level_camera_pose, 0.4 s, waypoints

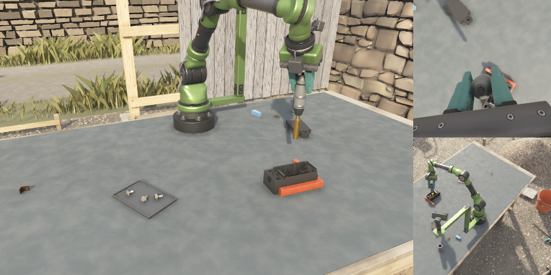R 257 237 824, 25 90 37, 83 -1 -55, 30. Camera 493, 0 43 90, 100 1 0
R564559456525590537583499445030

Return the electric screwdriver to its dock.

R575554491525590537583500445000
